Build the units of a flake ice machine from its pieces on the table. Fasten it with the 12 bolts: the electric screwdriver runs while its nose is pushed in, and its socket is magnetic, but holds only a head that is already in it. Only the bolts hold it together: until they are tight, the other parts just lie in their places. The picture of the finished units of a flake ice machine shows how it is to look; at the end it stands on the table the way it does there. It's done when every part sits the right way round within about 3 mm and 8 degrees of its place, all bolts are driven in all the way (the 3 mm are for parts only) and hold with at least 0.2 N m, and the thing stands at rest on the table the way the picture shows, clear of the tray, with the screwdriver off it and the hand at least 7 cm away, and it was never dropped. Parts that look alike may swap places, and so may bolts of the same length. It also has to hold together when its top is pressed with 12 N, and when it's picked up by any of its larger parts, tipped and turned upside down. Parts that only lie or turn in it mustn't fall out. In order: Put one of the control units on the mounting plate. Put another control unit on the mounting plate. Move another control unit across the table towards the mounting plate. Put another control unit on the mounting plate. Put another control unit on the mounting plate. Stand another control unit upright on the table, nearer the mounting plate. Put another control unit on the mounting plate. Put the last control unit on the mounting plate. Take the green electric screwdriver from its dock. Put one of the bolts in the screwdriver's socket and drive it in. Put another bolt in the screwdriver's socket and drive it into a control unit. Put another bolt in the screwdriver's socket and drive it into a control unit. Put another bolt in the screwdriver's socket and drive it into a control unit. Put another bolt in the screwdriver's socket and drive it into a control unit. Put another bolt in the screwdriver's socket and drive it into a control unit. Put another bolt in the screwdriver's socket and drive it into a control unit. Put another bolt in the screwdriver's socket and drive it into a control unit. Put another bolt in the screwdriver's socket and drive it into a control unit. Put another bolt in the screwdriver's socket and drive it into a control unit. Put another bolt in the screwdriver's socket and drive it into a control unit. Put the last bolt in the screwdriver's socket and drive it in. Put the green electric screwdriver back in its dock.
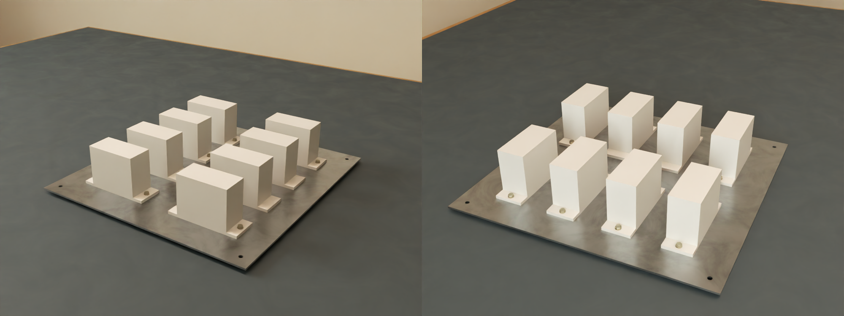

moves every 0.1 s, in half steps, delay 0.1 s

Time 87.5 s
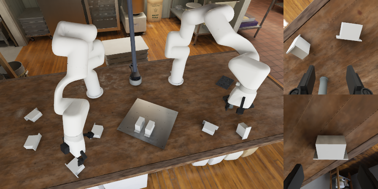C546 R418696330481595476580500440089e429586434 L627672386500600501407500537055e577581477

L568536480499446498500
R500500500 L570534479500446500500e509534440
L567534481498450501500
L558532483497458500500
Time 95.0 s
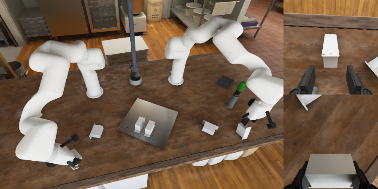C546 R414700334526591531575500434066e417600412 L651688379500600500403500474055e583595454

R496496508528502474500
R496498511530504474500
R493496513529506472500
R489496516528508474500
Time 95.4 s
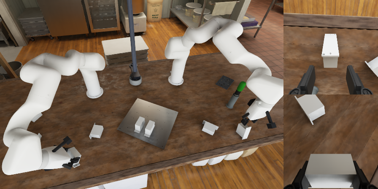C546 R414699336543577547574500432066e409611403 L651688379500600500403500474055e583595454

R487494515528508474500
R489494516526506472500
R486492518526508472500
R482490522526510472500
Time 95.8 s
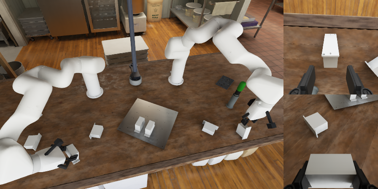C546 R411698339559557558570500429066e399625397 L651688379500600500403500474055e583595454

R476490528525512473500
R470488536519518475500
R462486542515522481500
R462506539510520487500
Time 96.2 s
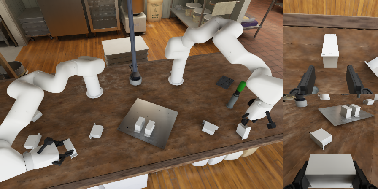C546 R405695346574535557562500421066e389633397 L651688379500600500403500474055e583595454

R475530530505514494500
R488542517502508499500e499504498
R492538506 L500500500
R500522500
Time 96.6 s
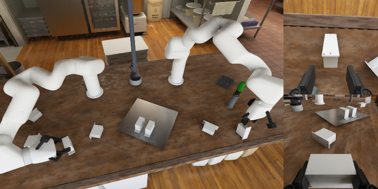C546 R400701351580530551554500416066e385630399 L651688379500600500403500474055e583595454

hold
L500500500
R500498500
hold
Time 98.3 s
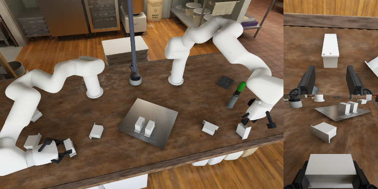C546 R400707351580531551554500416066e385634398 L651688379500600500403500474055e583595454

R500506500
R500506500
hold
hold
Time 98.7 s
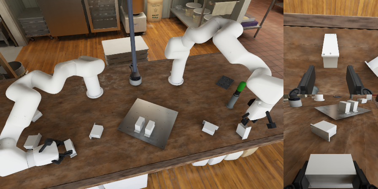C546 R400709351580531551554500416066e385635398 L651688379500600500403500474055e583595454

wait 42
R500502500500500500516
hold
hold
hold
hold
hold
hold
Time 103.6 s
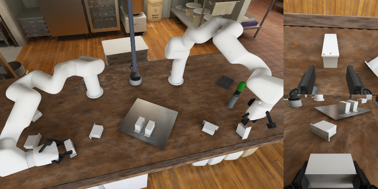C546 R400709351580531551554500416070e385635398 L651688379500600500403500474055e583595454

hold
hold
R500484500
R500460500500500500507
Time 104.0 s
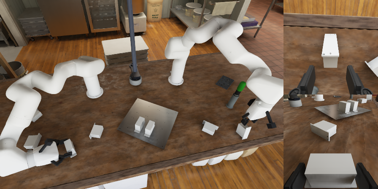C546 R400709351580530551554500416082e385635398 L651688379500600500403500474055e583595454

R500434497498500501500
R503418498498500504500
R503428498493500513500
R501454502486500524500
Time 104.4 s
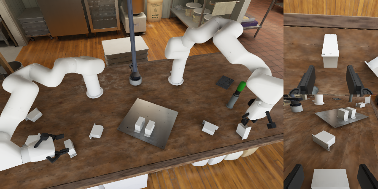C546 R401694351579533551554500416089e386626400 L651688379500600500403500474055e583595454

R500482503480500530500
R500494500479500532500e552426531
R501496502479498532500
R501496502480498533500
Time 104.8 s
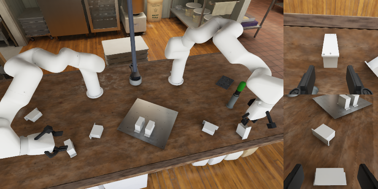C546 R401690351570556544554500416089e394609407 L651688379500600500403500474055e583595454

R498496501480500533500
R503498500479500532500
R500498500480500533500
R499496498480500533500
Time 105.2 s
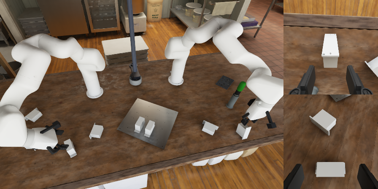C546 R401690351554577534554500416089e403596416 L651688379500600500403500474055e583595454

R500496500479500532500
R500498500480500533500
R502496499479500534500
R502496499480500533500
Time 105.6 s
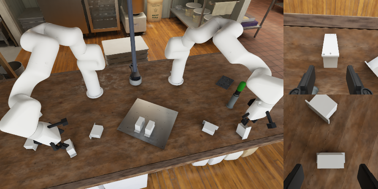C546 R401689351534592521554500416089e409587428 L651688379500600500403500474055e583595454

R500496500480500533500
R500496500480500530500
R500498500482500526500
R500502500486500524500
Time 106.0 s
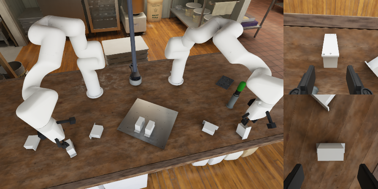C546 R400688351512599507553500415089e412581440 L651688379500600500403500474055e583595454

R503510500489498519500
R500518500493500511500
R498518501496500505500
hold
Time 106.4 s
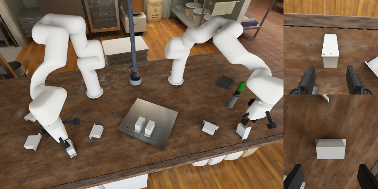C546 R401691351501600501554500416089e412579444 L651688379500600500403500474055e583595454

hold
hold
R500502500
hold
hold
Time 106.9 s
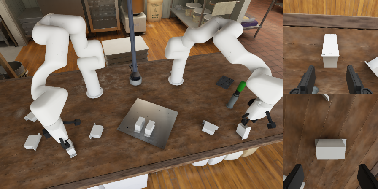C546 R401691351500600500554500416089e412580444 L651688379500600500403500474055e583595454

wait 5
R500510500
R500524500
R501544502
R500552500
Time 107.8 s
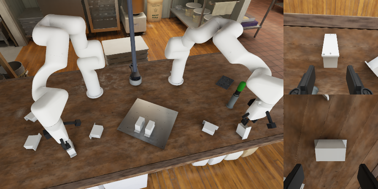C546 R401694351500600500554500416089e413580442 L651688379500600500403500474055e583595454

R500556500
R502548499
R503536500
R500526500
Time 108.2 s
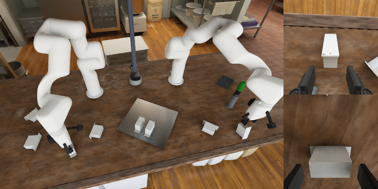C546 R401705351500600500554500416089e414583435 L651688379500600500403500474055e583595454

R500516500500500500500
hold
R499500498
R498500501500500500460
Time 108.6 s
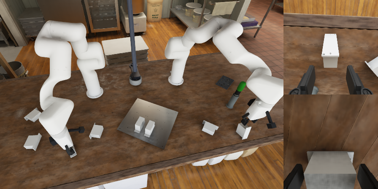C546 R401709351500600500554500416089e415584433 L651688379500600500403500474055e583595454

R500500500500500500460
R500500500500500500460
R500500500500500500460
R500500500500500500460
R500500500500500500460
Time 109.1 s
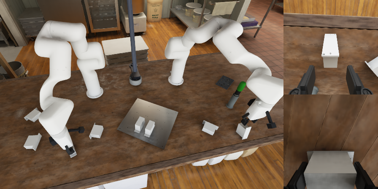C546 R401709351500600500554500416070e415584433 L651688379500600500403500474055e583595454

R502500499500500500490
R500500500500500500490
R500500500500500500490
hold
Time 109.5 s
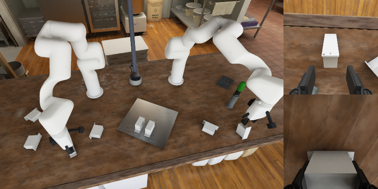C546 R401709351500600500554500416066e415584433 L651688379500600500403500474055e583595454

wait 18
R500496500
R500478500
R504456502
R527442502499508498500
R555448508502514499500
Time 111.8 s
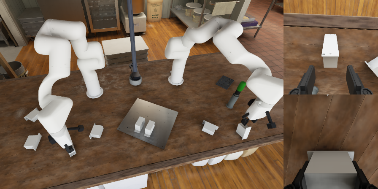C546 R401704351500600500554500416066e414582436 L651688379500600500403500474055e583595454

R583464512502520499500
R594482513502526499500 L500500500
R604490520502528496500
R602486524502530496500
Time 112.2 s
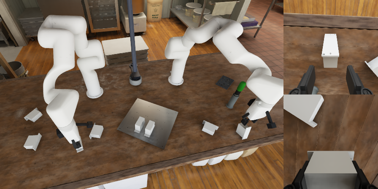C546 R417697354502600501541500409066e415580443 L651688379500600500403500474055e583595454

R594490530503530498500
R596492532502528499500
R593492535502528499500
R591492539502530499500
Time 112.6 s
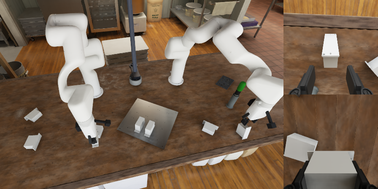C546 R438694360503600501519501402066e417579448 L651688379500600500403500474055e583595454

R587492547503530500500
R586488552501530502500
R584490559501530502500
R579494563501532502500
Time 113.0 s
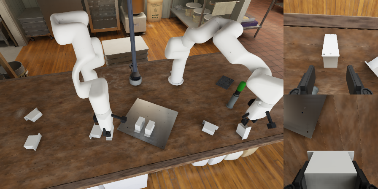C546 R458692370503600502496502400066e418578452 L651688379500600500403500474055e583595454

R573494568501532502500
R571492569500532503500
R565498571500530503500
R556508566498528501500
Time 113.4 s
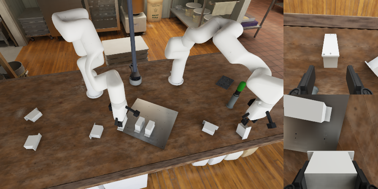C546 R474691385502600501472502404066e418577457 L651688379500600500403500474055e583595454

R537530545498520501500
R516548521
R505550506502502499500
R503538500
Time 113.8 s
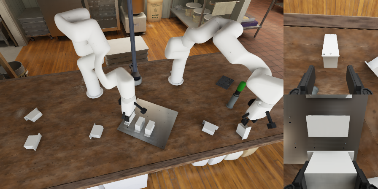C546 R482697395500600500459500409066e420577456 L651688379500600500403500474055e583595454

R500518497
hold
hold
hold
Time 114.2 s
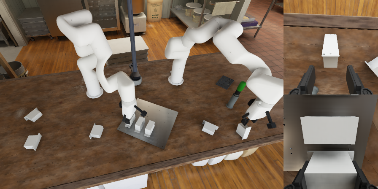C546 R483702395501600501458501409066e423578454 L651688379500600500403500474055e583595454

R499498498498502501500
hold
R500500500
hold
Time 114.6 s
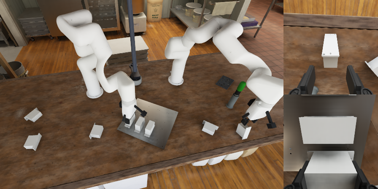C546 R483702395501600500458500409066e423578454 L651688379500600500403500474055e583595454

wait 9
R501502502 L500506500
R500508503 L502520499
R501514504 L500540500
R500516503 L500554500
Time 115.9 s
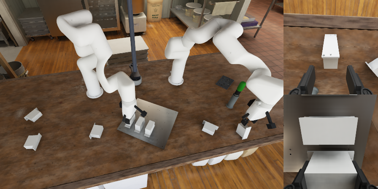C546 R483703395501600500458500409066e423578453 L651690379500600500403500474055e583596454

R501514502 L502554499
R498512501 L502548499
R498508501 L499540498
R500508500 L500530500
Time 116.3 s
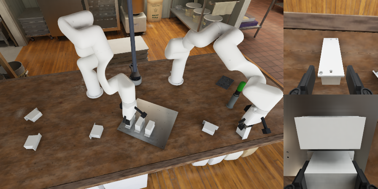C546 R483706395500600500458500409066e425579452 L652701378500600501403500474055e584599450

R500506500 L500520500
L500508500
hold
hold
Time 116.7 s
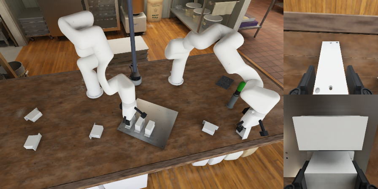C546 R483707396501600500458500409066e425579451 L651706378500600500403500474055e585601449

L500498500500500500460
L500498500500500500460
L502500499500500500460
L502500499500500500460
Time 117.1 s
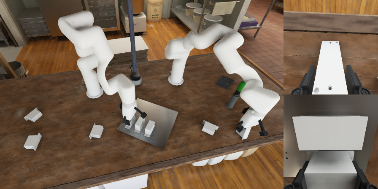C546 R483707396501600500458500409066e425579451 L651705379500600500403500474047e585601449

L500500500500500500460
L500500500500500500467
hold
hold
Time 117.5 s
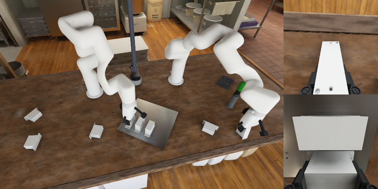C546 R483707396501600500458500409066e425579451 L652705378500600500403500474033e585601449

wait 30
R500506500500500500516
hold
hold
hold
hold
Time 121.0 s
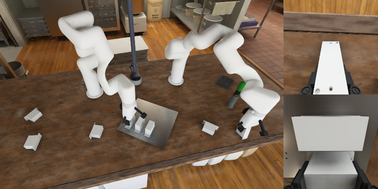C546 R483708396500600500458500409072e426579451 L652705378500600500403500474033e585601449

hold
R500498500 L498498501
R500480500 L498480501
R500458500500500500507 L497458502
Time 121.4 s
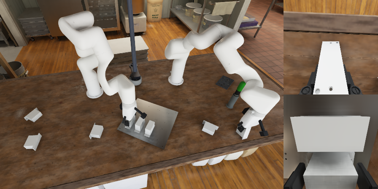C546 R483708396501600500458500409082e426579451 L651705379500600501403500474033e585601449

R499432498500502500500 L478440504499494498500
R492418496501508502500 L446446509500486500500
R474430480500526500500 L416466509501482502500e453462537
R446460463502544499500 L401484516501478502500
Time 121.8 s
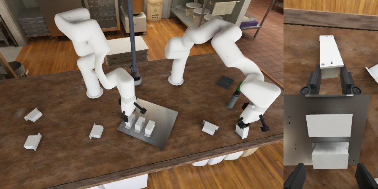C546 R482694395501600500455500410088e419577458 L646695379500600500405500469034e581594454

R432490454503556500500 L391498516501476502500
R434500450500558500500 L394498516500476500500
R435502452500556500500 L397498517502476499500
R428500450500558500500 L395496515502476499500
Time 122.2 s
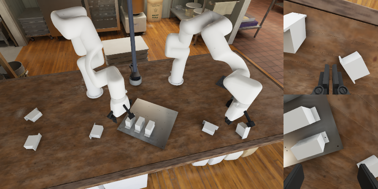C546 R470689386501600500425500433089e414576461 L624693383500600500412499453000e572587464

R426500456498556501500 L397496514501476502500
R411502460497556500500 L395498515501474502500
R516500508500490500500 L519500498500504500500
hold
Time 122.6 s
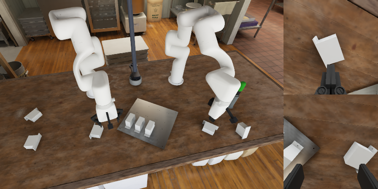C546 R452690376501600499404500471089e413576460 L601692386500600500422500437000e568582474

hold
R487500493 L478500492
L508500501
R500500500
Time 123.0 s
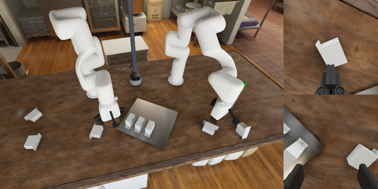C546 R459689379501600499409500458089e414576460 L608692385500600500418500443000e569583471

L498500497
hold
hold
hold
